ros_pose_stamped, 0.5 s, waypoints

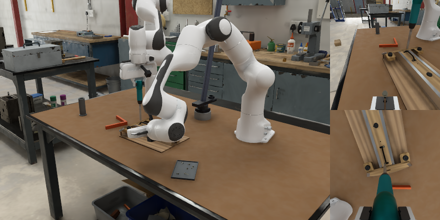R 400 -104 274, 0 0 -100, 98 -21 0, 35. L 571 120 137, -25 -93 -29, -97 26 0, 2. Camera 1456 1134 686, -67 -67 -33, -70 71 -1
right_pose: {position: {x: 0.3996, y: -0.1041, z: 0.2740}, orientation: {x: -0.777, y: -0.629, z: -0.001, w: 0.000}}
right_gripper: {position: 0.0346}
left_pose: {position: {x: 0.5714, y: 0.1205, z: 0.1367}, orientation: {x: 0.488, y: -0.636, z: 0.364, w: 0.474}}
left_gripper: {position: 0.0018}

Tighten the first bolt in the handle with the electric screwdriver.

right_pose: {position: {x: 0.4055, y: -0.0565, z: 0.2956}, orientation: {x: -0.789, y: -0.615, z: -0.002, w: 0.001}}
right_gripper: {position: 0.0002}
left_pose: {position: {x: 0.5713, y: 0.1206, z: 0.1365}, orientation: {x: 0.488, y: -0.636, z: 0.364, w: 0.474}}
left_gripper: {position: 0.0000}
